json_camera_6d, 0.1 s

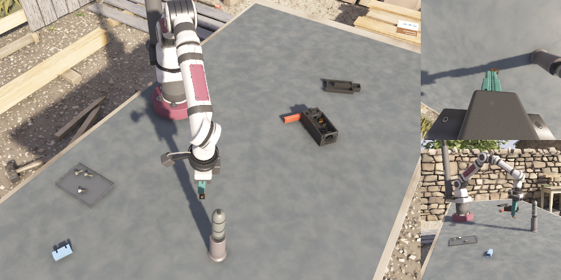R -24 125 950, -5 57 82, 2 82 -57, 0. Camera 880, 0 -68 -73
{"arm": {"position": [-0.024, 0.125, 0.950], "rotation": [0.999, 0.009, 0.053, 0.023, 0.820, -0.571], "gripper": 0.000}}

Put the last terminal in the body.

{"arm": {"position": [0.026, 0.104, 0.961], "rotation": [0.997, -0.012, 0.071, 0.049, 0.825, -0.563], "gripper": 0.000}}
